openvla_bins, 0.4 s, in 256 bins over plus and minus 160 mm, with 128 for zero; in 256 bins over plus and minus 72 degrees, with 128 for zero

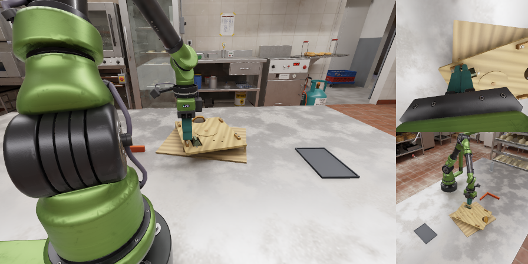R -33 9 572, 2 91 42, -7 -42 91, 5. Camera 314, -1 -90 -43

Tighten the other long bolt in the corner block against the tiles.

128 128 128 128 128 128 54
